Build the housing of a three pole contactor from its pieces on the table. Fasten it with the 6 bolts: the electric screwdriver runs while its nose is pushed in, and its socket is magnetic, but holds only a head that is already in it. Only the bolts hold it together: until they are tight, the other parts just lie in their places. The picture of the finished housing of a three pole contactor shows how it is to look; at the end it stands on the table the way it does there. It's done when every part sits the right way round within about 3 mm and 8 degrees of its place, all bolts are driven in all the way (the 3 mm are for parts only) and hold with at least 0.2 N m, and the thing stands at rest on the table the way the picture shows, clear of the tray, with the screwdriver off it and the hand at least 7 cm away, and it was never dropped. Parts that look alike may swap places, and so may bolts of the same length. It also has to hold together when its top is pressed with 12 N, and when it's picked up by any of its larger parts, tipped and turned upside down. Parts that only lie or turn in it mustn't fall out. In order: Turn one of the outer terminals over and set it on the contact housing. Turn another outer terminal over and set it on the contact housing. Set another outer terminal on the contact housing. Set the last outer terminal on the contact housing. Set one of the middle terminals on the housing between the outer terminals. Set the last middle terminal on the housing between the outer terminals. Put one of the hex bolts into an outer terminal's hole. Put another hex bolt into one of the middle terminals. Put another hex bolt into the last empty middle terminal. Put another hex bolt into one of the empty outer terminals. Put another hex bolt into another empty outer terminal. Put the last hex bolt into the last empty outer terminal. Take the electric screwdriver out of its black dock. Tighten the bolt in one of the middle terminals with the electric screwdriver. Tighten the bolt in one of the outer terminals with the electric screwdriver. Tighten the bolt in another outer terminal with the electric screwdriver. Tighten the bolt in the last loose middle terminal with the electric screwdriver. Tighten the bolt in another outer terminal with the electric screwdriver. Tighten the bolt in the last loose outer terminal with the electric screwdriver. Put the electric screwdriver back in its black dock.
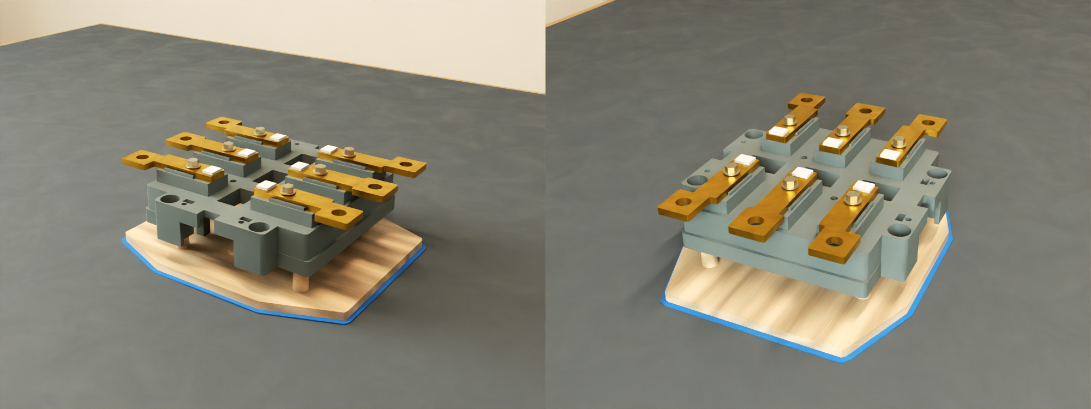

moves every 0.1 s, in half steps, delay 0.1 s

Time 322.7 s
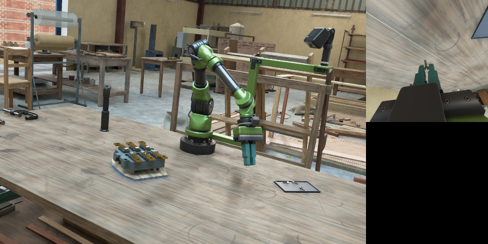C514 R566606556514589456595500532011e516513633

R396484494476500493500
R398486502478502493500
R399490508478502493500
R401492512478500493500
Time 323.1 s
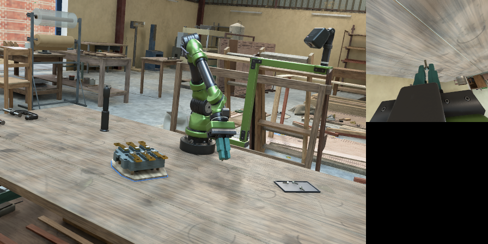C514 R544603557519579442595501531011e509509646

R399494516478500493500
R399496518478500493500
R399496520476500493500e451510547
R398496524476502493500e465508546
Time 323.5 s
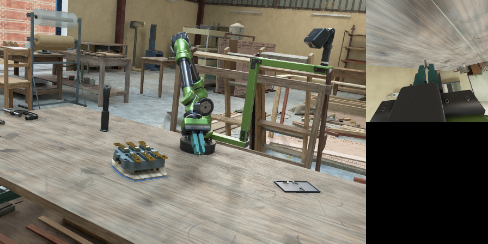C514 R524602560523568431595501532011e500510655

R398496530478502493500e476506541
R400496536478500493500e486504531
R407496545478500493500e491502522
R411494551476500493500e491504518
